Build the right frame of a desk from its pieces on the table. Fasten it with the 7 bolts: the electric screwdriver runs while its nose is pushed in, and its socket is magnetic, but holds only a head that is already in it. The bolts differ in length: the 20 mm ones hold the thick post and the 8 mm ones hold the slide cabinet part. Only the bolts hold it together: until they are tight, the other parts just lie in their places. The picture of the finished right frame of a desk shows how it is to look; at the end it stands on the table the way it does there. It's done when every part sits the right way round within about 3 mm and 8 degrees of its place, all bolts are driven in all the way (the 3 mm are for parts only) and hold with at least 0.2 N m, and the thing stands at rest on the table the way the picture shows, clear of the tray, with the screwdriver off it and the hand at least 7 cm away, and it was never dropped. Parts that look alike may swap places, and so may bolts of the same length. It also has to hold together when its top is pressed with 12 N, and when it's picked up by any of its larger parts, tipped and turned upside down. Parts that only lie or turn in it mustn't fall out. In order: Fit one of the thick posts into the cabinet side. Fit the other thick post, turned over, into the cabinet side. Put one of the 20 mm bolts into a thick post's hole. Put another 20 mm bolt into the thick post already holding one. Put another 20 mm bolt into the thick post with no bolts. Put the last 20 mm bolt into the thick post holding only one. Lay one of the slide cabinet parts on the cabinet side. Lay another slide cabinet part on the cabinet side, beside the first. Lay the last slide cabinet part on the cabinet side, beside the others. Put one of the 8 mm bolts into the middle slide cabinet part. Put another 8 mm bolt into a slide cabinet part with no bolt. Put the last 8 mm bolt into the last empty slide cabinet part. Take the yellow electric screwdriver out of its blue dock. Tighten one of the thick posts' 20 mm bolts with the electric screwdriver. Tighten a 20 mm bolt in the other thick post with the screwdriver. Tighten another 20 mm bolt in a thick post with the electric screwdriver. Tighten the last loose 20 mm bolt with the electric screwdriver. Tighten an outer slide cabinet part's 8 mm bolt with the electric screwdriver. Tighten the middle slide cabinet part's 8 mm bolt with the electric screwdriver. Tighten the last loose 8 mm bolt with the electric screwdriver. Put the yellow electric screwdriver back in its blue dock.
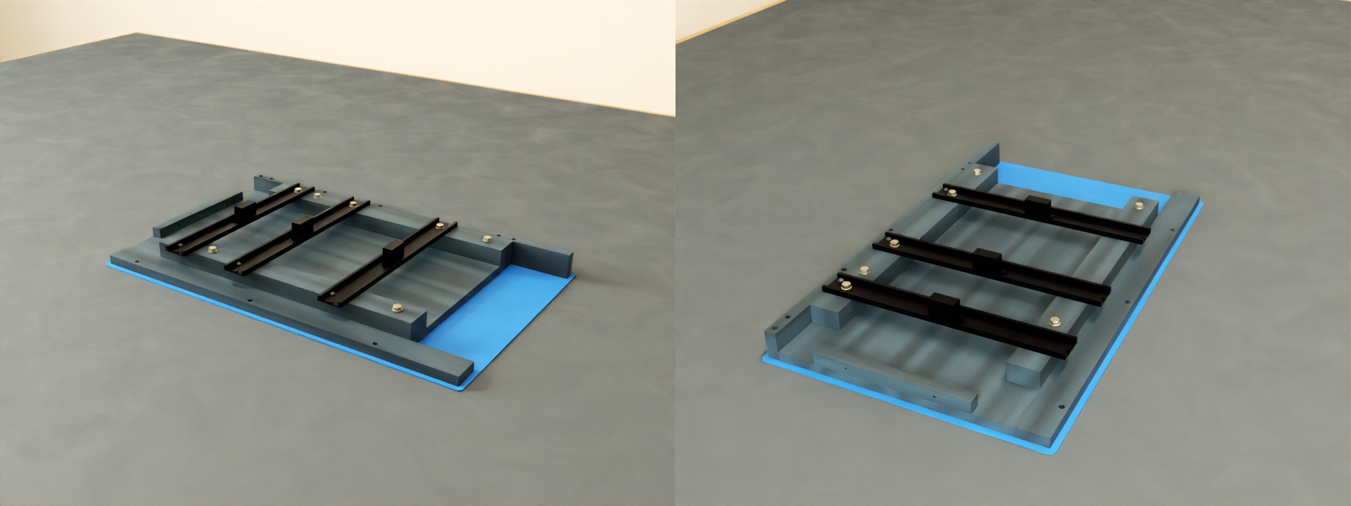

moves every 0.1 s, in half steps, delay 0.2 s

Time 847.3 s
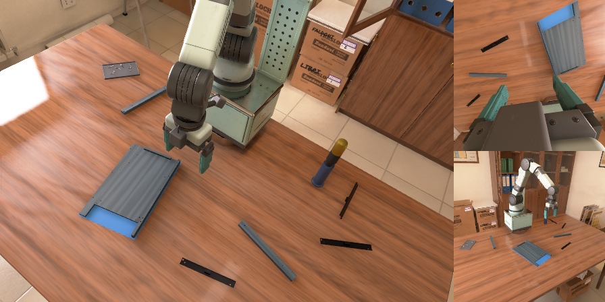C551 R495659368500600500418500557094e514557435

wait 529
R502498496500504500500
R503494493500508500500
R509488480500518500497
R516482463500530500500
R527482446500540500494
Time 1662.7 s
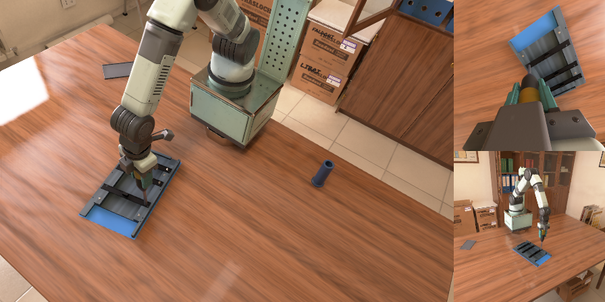C551 R464695373500600500426500567037e492573417

hold
hold
hold
hold
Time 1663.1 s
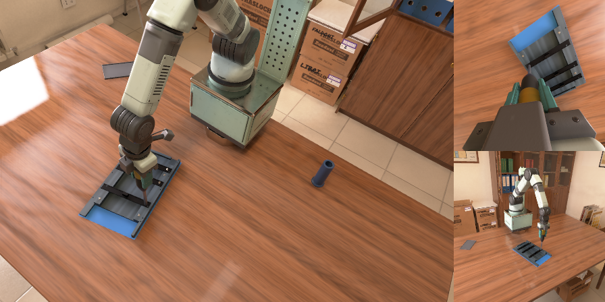C551 R464695373500600500426500567037e492573417

hold
hold
hold
hold
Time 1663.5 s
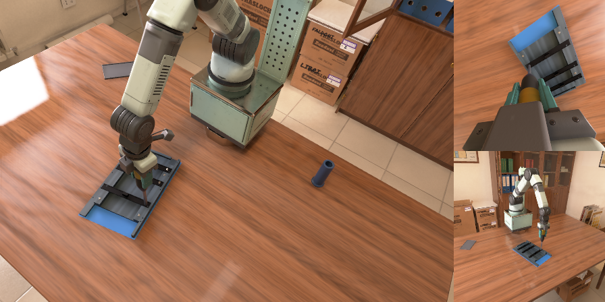C551 R464695373500600500426500567037e492573417

hold
hold
hold
hold
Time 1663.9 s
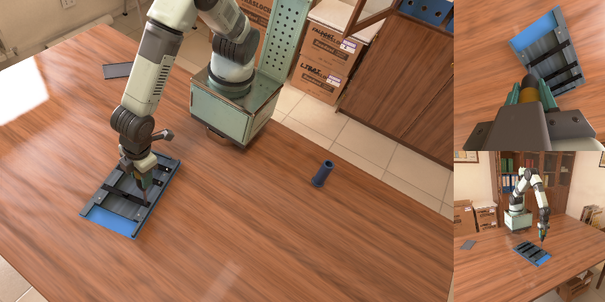C551 R464695373500600500426500567037e492573417

hold
hold
hold
hold
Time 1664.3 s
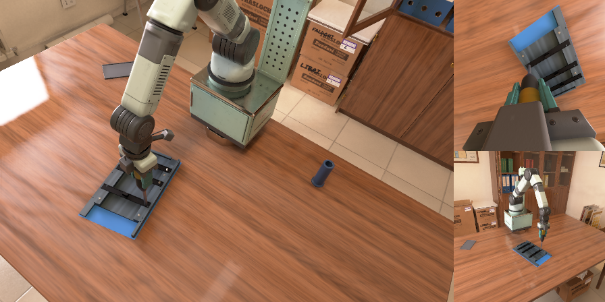C551 R464695373500600500426500567037e492573417

hold
hold
hold
hold
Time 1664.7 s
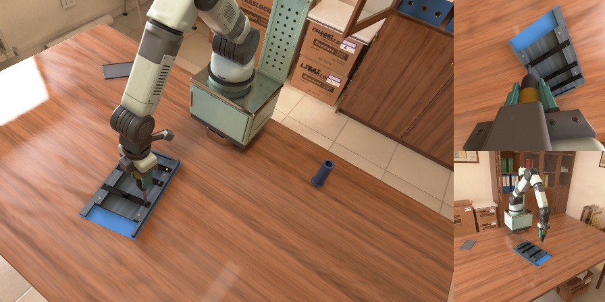C551 R464695373500600500426500567037e492573417

hold
hold
hold
hold
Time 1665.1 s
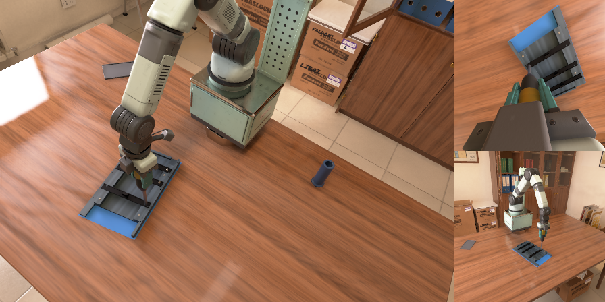C551 R464695373500600500426500567037e492573417

hold
hold
hold
hold
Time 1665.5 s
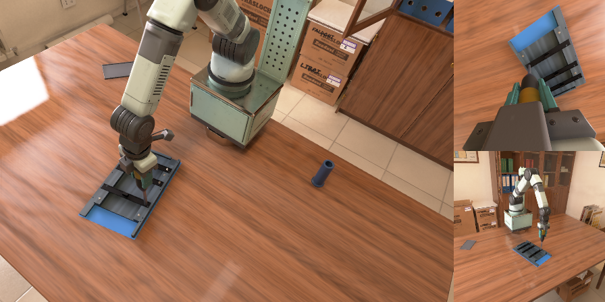C551 R464695373500600500426500567037e492573417

hold
hold
R500506500
R500504500
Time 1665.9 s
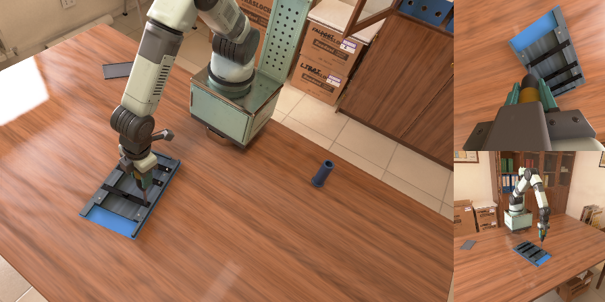C551 R464695373500600500426500567037e492573417

R500498500
R500488500
R500480504
R503472512
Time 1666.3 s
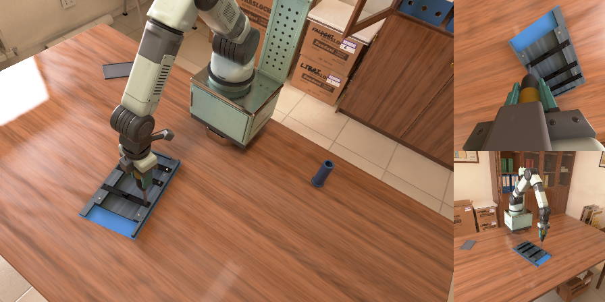C551 R464694373500600500426500567037e493573417

R508468527
R515476548
R519486562
R522498566
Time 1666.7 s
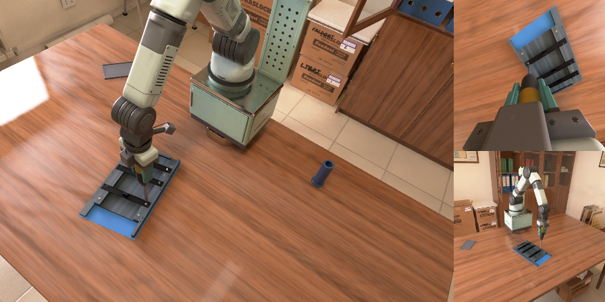C551 R465689377500600500426500567037e495568423

R520504556
R513506536
R507504520
hold
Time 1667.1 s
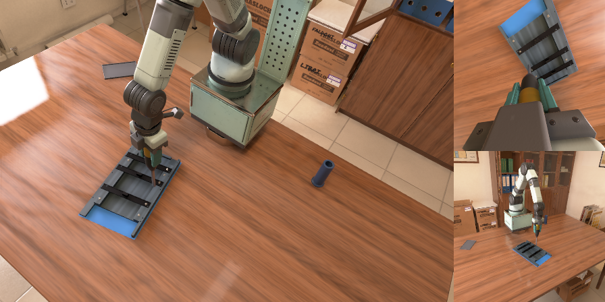C551 R469689389500600500426500567037e497564428

hold
R500498500
hold
hold
hold
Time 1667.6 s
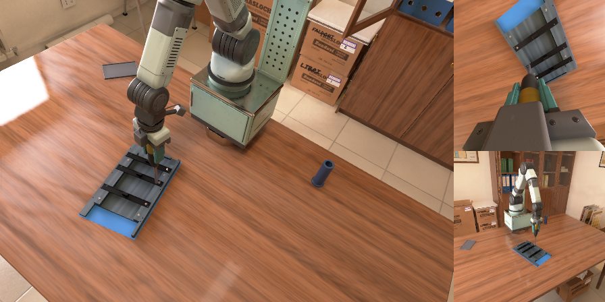C551 R470690391500600500426500567037e497564429

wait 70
R502498501
R505500504
R508502508
R509504510
R507504509
R505504509
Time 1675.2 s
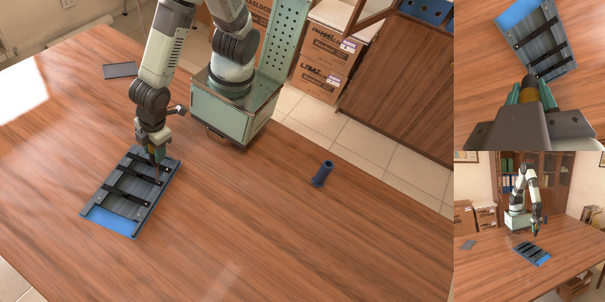C551 R471690392500600500426500567037e497563429

R503502503
hold
hold
R498498499
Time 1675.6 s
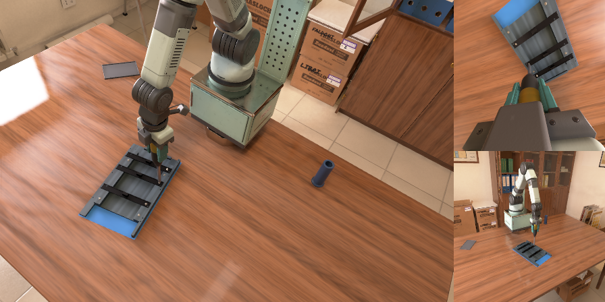C551 R472691393500600500426500567037e497563429

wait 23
R500500500
hold
hold
R500500500
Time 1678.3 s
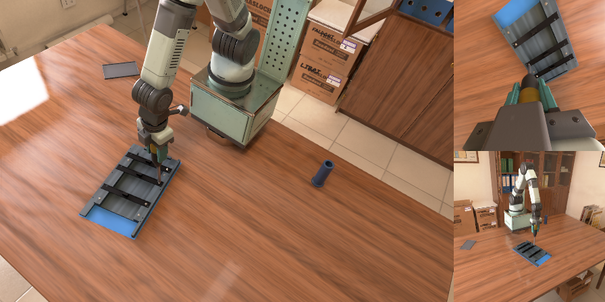C551 R472692393500600500426500567037e497564428

hold
hold
R500500500
R501500498
R499500497
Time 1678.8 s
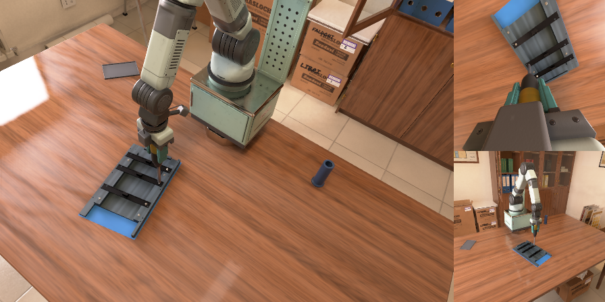C551 R472692393500600500426500567037e497564428

R500498496
R500500496
hold
R499500497
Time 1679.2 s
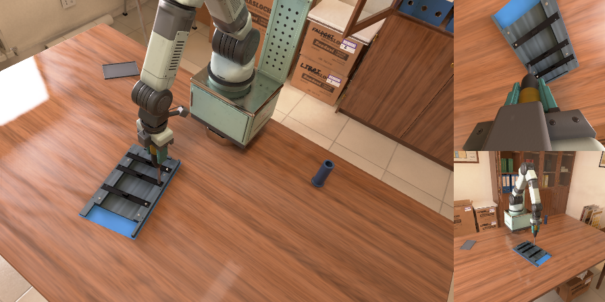C551 R472692393500600501426500567037e497564427

R497500497
hold
R498500499
R497500501
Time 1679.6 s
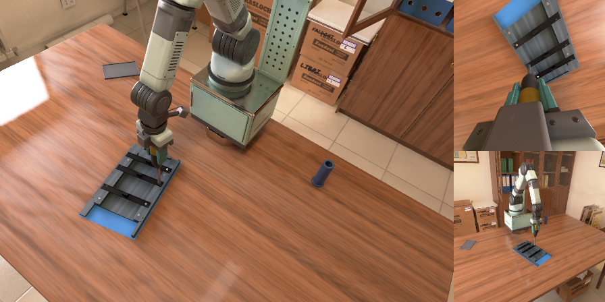C551 R472692392501600501426500567037e496565427

R497500503
R498500506
R501500507
R503502503
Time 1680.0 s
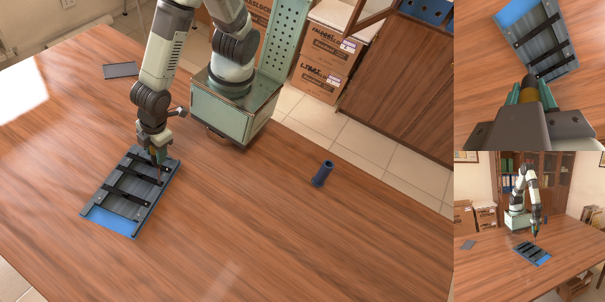C551 R471692393501600500426501567037e496564428

R504502500
R502500496
hold
R498500499
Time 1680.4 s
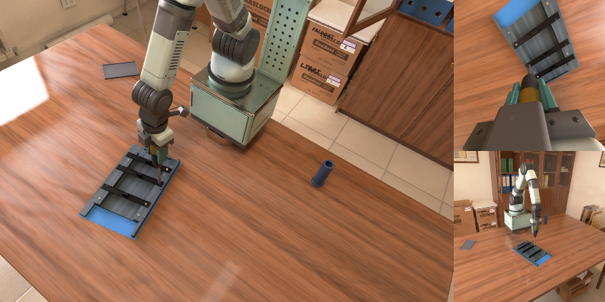C551 R472692393500600500426500567037e497564428

hold
hold
hold
hold
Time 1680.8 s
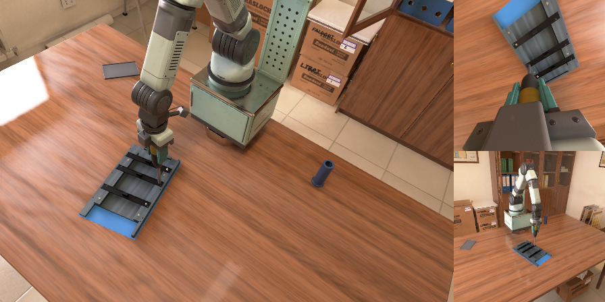C551 R472692393500600500426500567037e496564428

hold
hold
hold
hold
hold
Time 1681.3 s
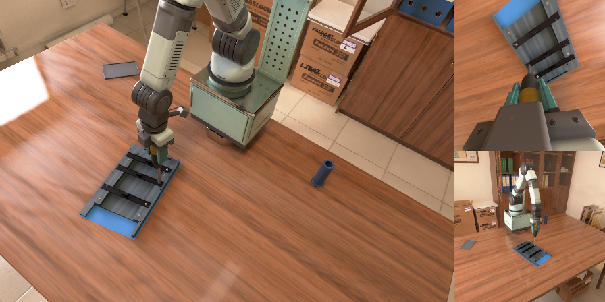C551 R472692393500600500426500567037e496564428

hold
hold
R497500501
hold
